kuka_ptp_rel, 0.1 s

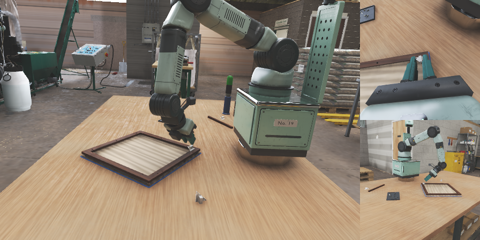R joints -14 61 14 110 -38 60 5, 295 29 65, -41 -58 -71, -82 58 0, 18. Camera 373 879 396, -4 -96 -29, -100 3 5

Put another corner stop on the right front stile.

; hold
